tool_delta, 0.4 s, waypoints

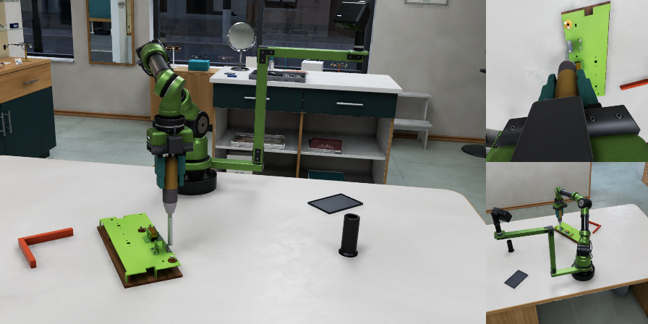R -152 415 1126, 0 100 0, -91 0 -42, 35. Camera 612, 1 31 95, 100 -4 0

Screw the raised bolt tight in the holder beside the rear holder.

R500500499500500500465
